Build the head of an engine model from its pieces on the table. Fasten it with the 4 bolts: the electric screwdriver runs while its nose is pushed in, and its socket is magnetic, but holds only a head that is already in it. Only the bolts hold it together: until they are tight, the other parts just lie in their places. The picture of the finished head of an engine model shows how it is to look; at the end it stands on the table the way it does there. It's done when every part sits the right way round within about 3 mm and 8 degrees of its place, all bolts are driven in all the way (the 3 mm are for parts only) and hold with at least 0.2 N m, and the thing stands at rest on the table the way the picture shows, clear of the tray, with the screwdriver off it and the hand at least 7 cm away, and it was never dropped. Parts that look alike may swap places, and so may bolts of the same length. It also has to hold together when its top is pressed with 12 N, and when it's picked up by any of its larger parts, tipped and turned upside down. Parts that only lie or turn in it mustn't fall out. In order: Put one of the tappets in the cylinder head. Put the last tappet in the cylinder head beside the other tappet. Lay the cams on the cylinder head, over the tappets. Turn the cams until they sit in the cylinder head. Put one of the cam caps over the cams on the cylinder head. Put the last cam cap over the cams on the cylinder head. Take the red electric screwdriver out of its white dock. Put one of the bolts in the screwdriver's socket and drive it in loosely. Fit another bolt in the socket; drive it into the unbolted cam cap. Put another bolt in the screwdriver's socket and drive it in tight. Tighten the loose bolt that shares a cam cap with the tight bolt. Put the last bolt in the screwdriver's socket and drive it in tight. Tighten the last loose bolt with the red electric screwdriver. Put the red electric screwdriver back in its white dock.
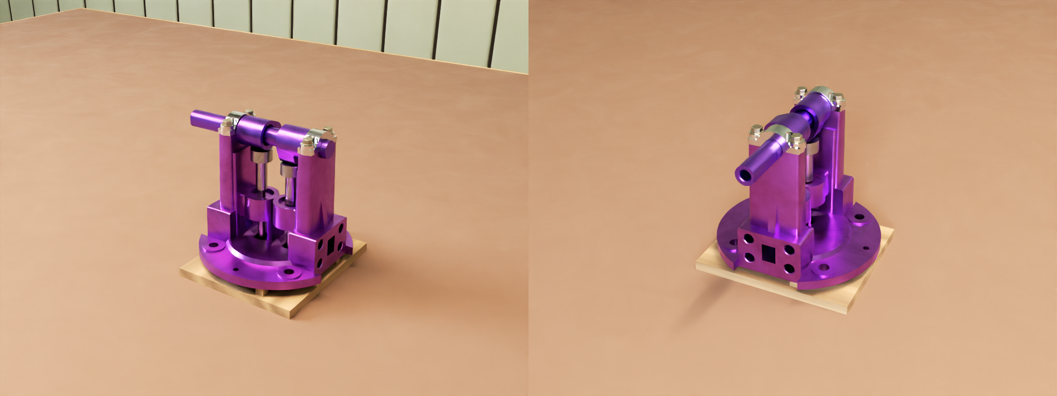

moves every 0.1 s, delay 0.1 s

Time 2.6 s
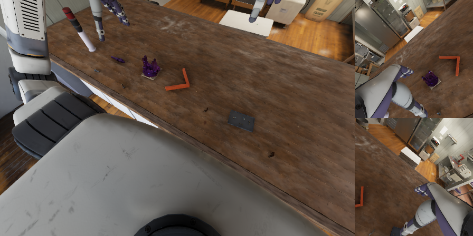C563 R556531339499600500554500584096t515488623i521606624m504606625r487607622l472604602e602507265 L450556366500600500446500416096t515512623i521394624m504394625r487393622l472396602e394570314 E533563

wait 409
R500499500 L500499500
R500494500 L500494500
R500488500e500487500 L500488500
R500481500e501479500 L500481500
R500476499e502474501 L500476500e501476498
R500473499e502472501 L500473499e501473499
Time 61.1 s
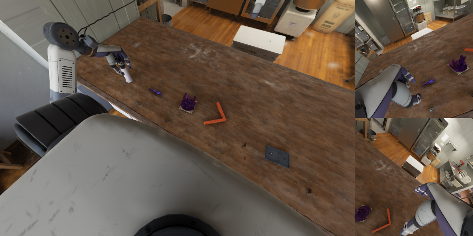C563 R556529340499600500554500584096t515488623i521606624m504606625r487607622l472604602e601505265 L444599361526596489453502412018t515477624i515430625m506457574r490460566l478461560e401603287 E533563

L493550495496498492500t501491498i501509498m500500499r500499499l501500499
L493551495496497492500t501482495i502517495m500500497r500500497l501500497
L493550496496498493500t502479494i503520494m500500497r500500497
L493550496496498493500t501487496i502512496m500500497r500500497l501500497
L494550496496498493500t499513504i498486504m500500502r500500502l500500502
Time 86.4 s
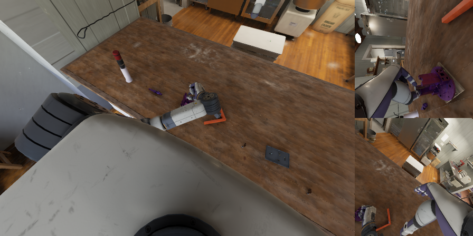C563 R556529340499600500554500584096t515488623i521606624m504606625r487607622l472604602e601505265 L523636354437570534456504410003t516467624i516441625m507456571r490459563l479461557e466625297 E533563

L499506500
L500506500
L500505500
L500505500
L500505500
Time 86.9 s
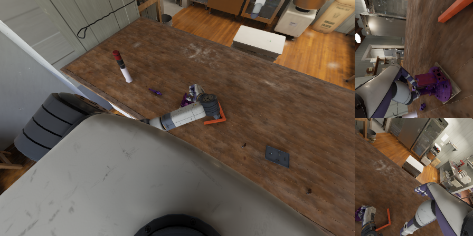C563 R556529340499600500554500584096t515488623i521606624m504606625r487607622l472604602e601505265 L523639354437570534456503410003t516467624i516441625m507456571r490459563l479461557e466626296 E533563

hold
hold
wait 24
Li500501500
hold
Lt500497499
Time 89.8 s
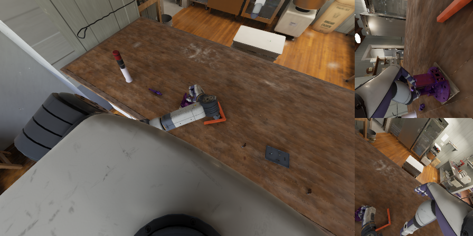C563 R556529340499600500554500584096t515488623i521606624m504606625r487607622l472604602e601505265 L523640354437570534456504410003t516467624i516441625m507456571r490459563l479461557e465626296 E533563

Li500502499
hold
hold
hold
hold
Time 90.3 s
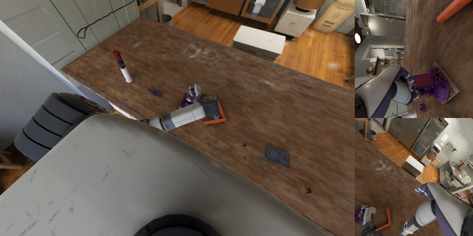C563 R556529340499600500554500584096t515488623i521606624m504606625r487607622l472604602e601505265 L523640354437570534456504410003t516466624i516440625m507456571r490459563l479461557e465626296 E533563

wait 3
Lt500499500i500501500
Lt500501500i500499500
Lt500503500i500497500
Lt500505500i500495500
Lt500504500
Lm500500502r500500501l500500501
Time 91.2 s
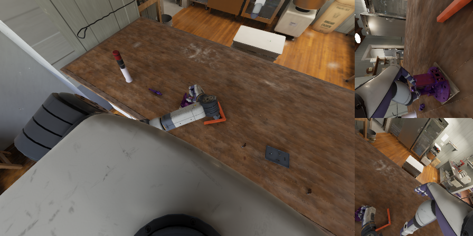C563 R556529340499600500554500584096t515488623i521606624m504606625r487607622l472604602e601505265 L523640354437570534456504410007t516469624i516438625m507456571r490459563l479461557e465626296 E533563

Lr500500502l500500502
Lt499501500i499499500
Lm500500502r500500502
Ll500500501
Lr500501501
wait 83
L500497500
L501492499
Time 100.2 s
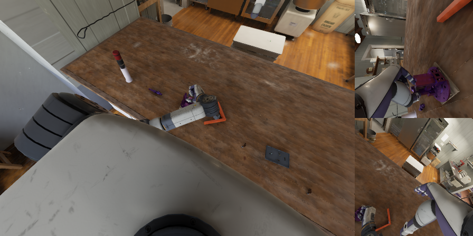C563 R556529340499600500554500584096t515488623i521606624m504606625r487607622l472604602e601505265 L523639354437570534456503410011t515472624i515434625m507456574r490460566l479461560e465626296 E533563

L502485499
L502481500
L503478503
L505477508500500499500
L507475518499500497500
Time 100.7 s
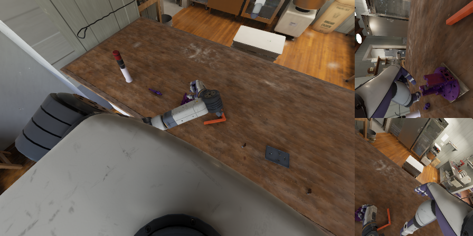C563 R556529340499600500554500584096t515488623i521606624m504606625r487607622l472604602e601505265 L524630354437570534456504410011t515472624i515434625m507456574r490460566l479461560e468625298 E533563

L509475527498500496500e516489522
L509473536498499495500
L507472541498499495500
L505472542498500495500
L501472541498500495500
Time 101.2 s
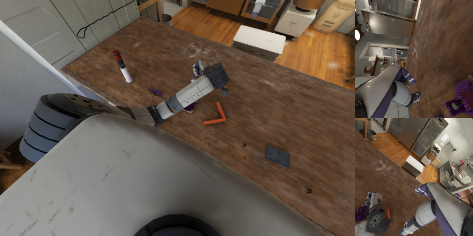C563 R556529340499600500554500584096t515488623i521606624m504606625r487607622l472604602e601505265 L528617369442575531457504410011t515472624i515434625m507456574r490460566l479461560e477618309 E533563

L496472541498500494500
L491472541498500494500
L485473538498500495500
L479474535498499495500
L471477530498499494500
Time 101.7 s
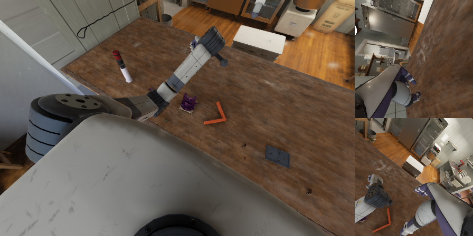C563 R556529340499600500554500584096t515488623i521606624m504606625r487607622l472604602e601505265 L524601393450582526458504409011t515472624i515434625m507456574r490460566l479461560e481608321 E533563

L464481522498500494500
L458485512498500494500
L454489502498499495500
L454493492498499495500e469507497
L456497484498500495500
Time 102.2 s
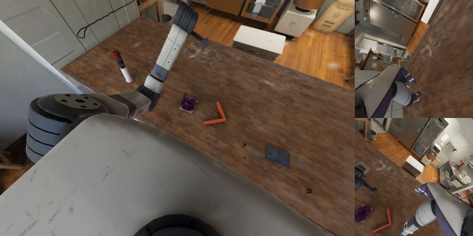C563 R556529340499600500554500584096t515488623i521606624m504606625r487607622l472604602e601505265 L503593400459588522460504409011t515472624i515434625m507456574r490460566l479461560e472606327 E533563

L460501478498500495500
L466503476497499496500
L475502480498499497500
L485501487
L493501494
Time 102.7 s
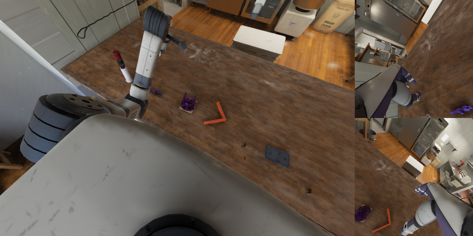C563 R556529340499600500554500584096t515488623i521606624m504606625r487607622l472604602e602505265 L487594390466592520460505408011t515472624i515434625m507456574r490460566l479461560e458612321 E533563

L498501499499500500500
hold
hold
hold
B500501500
B500506500
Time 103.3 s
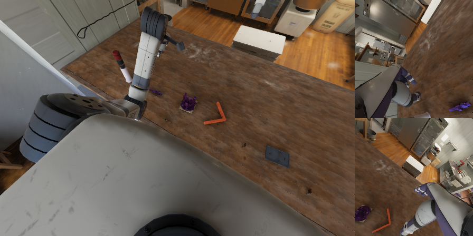C563 R556529340499600500554500584096t515488623i521606624m504606625r487607622l472604602e601505265 L485594389466592519460504408011t515472624i515434625m507456574r490460566l479461560e457613320 E533563

L500500500 B500516500
B500527500
B500536500
B500544500
B500551500
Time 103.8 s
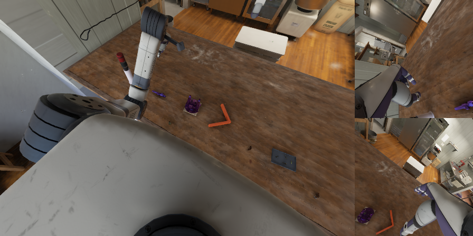C563 R556529340499600500554500584096t515488623i521606624m504606625r487607622l472604602e601505265 L485594389466592519460504408011t515472624i515434625m507456574r490460566l479461560e456613320 E533563

B500558500
B500563500
B500565500
B500567501
B500568501
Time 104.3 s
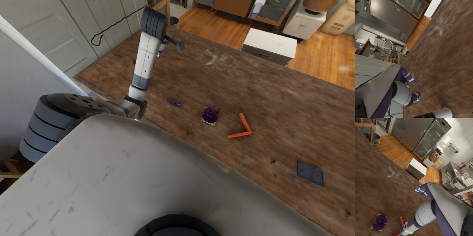C563 R556529340499600500554500584096t515488623i521606624m504606625r487607622l472604602e602505265 L485594389466592519460504408011t515472624i515434625m507456574r490460566l479461560e457613320 E533563

B500566500
B500564500
B500561500
B500555500
B500547500
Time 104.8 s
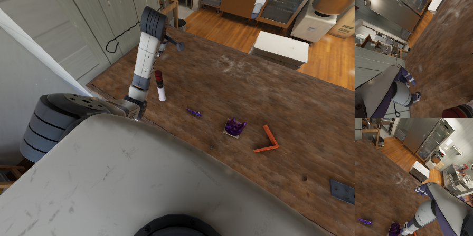C563 R556529340500600500554500584096t515488623i521606624m504606625r487607622l472604602e602505265 L485594389466592519460504408011t515472624i515434625m507456574r490460566l479461560e457613320 E533563

B500540500
B500531500
B500522500
B500512500
hold
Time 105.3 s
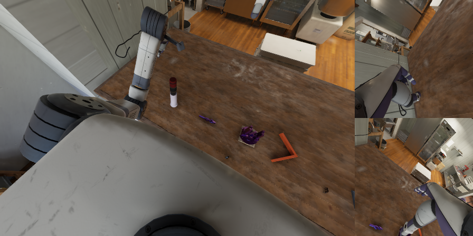C563 R556529339500600500554500584096t515488623i521606624m504606625r487607622l472604602e602505265 L485594388466592519460504408011t515472624i515434625m507456574r490460566l479461560e457613320 E533563

hold
hold
hold
hold
hold
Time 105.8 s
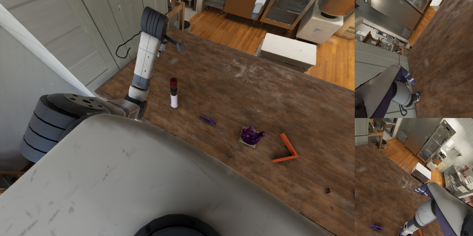C563 R556529340499600500554500584096t515488623i521606624m504606625r487607622l472604602e601505265 L485594389466592519460504408011t515472624i515434625m507456574r490460566l479461560e456613320 E533563

hold
hold
hold
hold
hold
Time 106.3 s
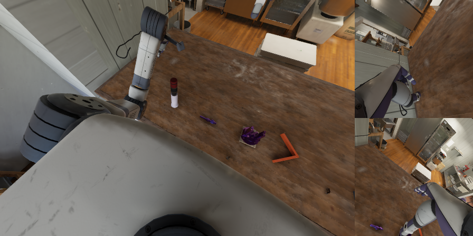C563 R556529340499600500554500584096t515488623i521606624m504606625r487607622l472604602e601505265 L485594389466592519460504408011t515472624i515434625m507456574r490460566l479461560e457613320 E533563

hold
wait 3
Rm500498500
Ri498500500m500481499r500489501l500498501
Ri496500500m500456485r500458494l502476507
Ri495500500m502444462r502436467l506446496
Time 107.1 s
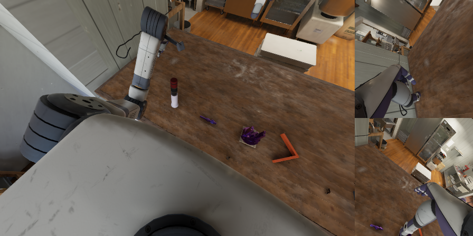C563 R556529340499600500554500584096t515488623i521606624m504601625r487605622l472604602e601505265 L485594389466592519460504408011t515472624i515434625m507456574r490460566l479461560e457613320 E533563

Rm502458456r503448447l507438468
Ri498500500m502481468r502475456l504461454
Rl502488462
Rm500499493
Rm500500495r500501495l501500494
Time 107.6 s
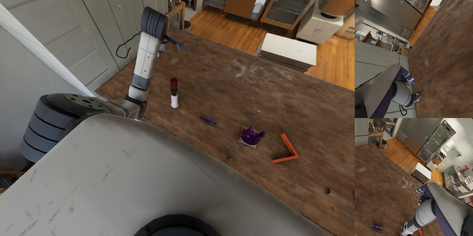C563 R556529340499600500554500584071t515488623i516605624m506544579r490539571l478539565e601505265 L485594389466592519460504408011t515472624i515434625m507456574r490460566l479461560e457613320 E533563

Rr500500498l500500498
Rr500500498l500500499 E494499
Rr500500498 E473496
Rr500500498 E442490
E412486
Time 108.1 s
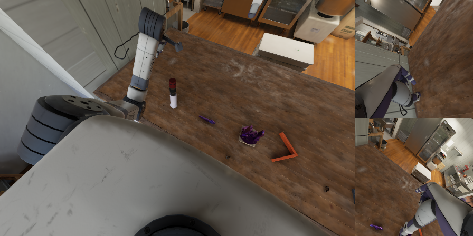C563 R552529341499600500552500586072t515488623i516605624m506544574r490539568l479539560e600505268 L480594388465592518463504407011t515472624i515434625m507456574r490460566l479461560e454613318 E531563

Rr500501499 E397483
E401484
E427488
hold
hold
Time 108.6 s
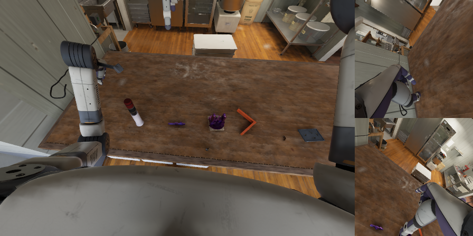C558 R497531349500600500506500600072t515488623i516605624m506544574r490540566l479539560e574507306 L411596357461592500510504401011t515472624i515434625m507456574r490460566l479461560e420614284 E504559

hold
hold
hold
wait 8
R498501499499499501500
R495503497498498503500
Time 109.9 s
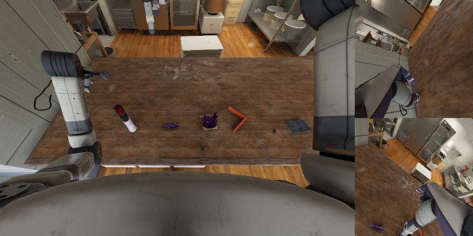C558 R490531348499600500500500600072t515488623i516605624m506544574r490540566l479539560e569507310 L404596351461592498516504401011t515472624i515434625m507456574r490460566l479461560e417614278 E500558

R491506496496498506500
R487508494493497509500
R484508491491495512500
R481509488490495515500
R478508484487495518500e506518507
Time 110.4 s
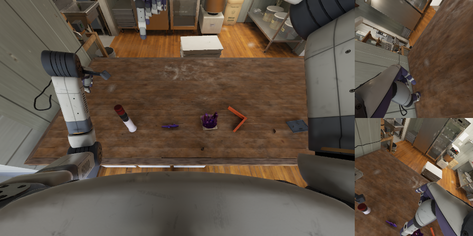C558 R483534344484598488493511599072t515488623i516605624m506544574r490540566l479539560e570512312 L404596351461592498516504401011t515472624i515434625m507456574r490460566l479461560e417614278 E500558

R476506480484494520500
R475502476481495522500
R475498473478496525500e507530509
R477493470473497528500
R482486469468498528500e510536507
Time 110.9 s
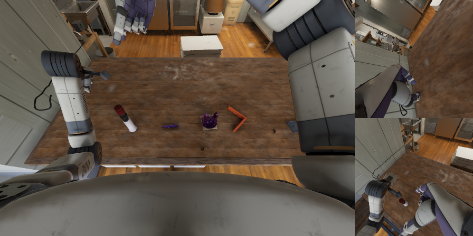C558 R468535330450574455475537589071t515488623i516605624m506544574r490540566l479539560e572525317 L404596351461592498516504401011t515472624i515434625m507456574r490460566l479461560e418615278 E500558

R488478467462500528500
R495470469457501528500e511542503
R503465474452500526500
R511460481449499524500e511545498
R520458490445498522500
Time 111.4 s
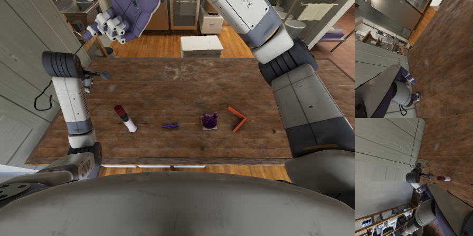C558 R464517314431495428447571546071t515488623i516606624m506544574r490540566l479539560e577546319 L404596351461592497516504401011t515472624i515434625m507456574r490460566l479461560e417615278 E500558

R529459499442496519500e513546492
R537462510440494517500
R543467521439491516500
R548475530436487516500e512549483
R551486538436484515500
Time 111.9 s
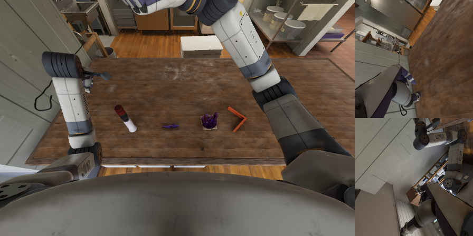C558 R483494320451416478424554463071t515488623i516606624m506544574r490540566l479539560e584570314 L404596351461592498516504401011t515472624i515434625m507456574r490460566l479461560e417615278 E500558

R554498544437481515500
R554510546437478515500
R551522545437476516500
R547533541439474517500
R543543535441472518500
